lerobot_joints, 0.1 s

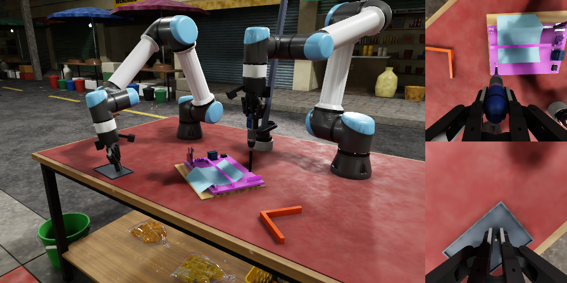R joints -8 25 108 125 83 -142, 610 -333 31, -12 13 -98, 73 68 0, 10. L joints 20 -8 114 106 90 -13, 408 151 240, 1 0 -100, -54 -84 0, 29. Camera 1262 601 482, -77 -56 -31, -58 81 0
{"right_j1.pos": -7.9, "right_j2.pos": 25.1, "right_j3.pos": 107.8, "right_j4.pos": 124.7, "right_j5.pos": 83.4, "right_j6.pos": -141.6, "right_grip.pos": 12, "left_j1.pos": 20.0, "left_j2.pos": -8.4, "left_j3.pos": 113.9, "left_j4.pos": 106.1, "left_j5.pos": 90.1, "left_j6.pos": -12.9, "left_grip.pos": 34}

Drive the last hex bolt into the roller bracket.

{"right_j1.pos": -7.8, "right_j2.pos": 25.2, "right_j3.pos": 107.9, "right_j4.pos": 125.0, "right_j5.pos": 83.4, "right_j6.pos": -141.8, "right_grip.pos": 12, "left_j1.pos": 20.0, "left_j2.pos": -8.5, "left_j3.pos": 113.4, "left_j4.pos": 105.6, "left_j5.pos": 90.1, "left_j6.pos": -12.9, "left_grip.pos": 0}
